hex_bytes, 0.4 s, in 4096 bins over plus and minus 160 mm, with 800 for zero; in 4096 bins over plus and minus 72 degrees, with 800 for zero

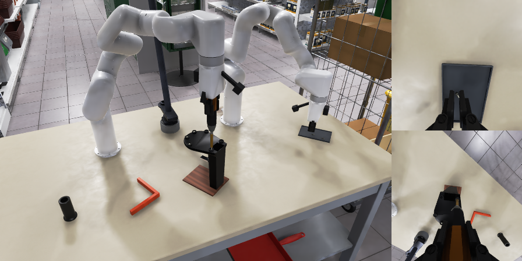R 40 475 860, 1 100 0, -50 0 -86, 30. L 549 804 1224, 0 100 0, 41 0 91, 9. Camera 856, -1 55 83, 100 3 0

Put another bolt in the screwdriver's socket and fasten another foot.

8147EE814800800800C55800801800800800800E53
